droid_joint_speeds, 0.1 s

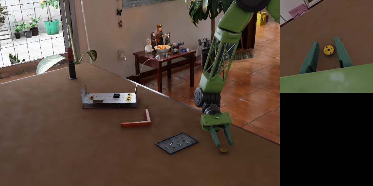R joints 7 59 107 50 74 12, 724 92 35, -43 80 -42, 88 47 -1, 39. Torso joints 632. Base. Camera 623 1214 725, 33 -86 -39, -94 -34 -4

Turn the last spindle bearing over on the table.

[0.00, 0.05, -0.01, 0.01, -0.02, -0.03, 0.62, 0.001, 0.000, 0.000, 0.00]
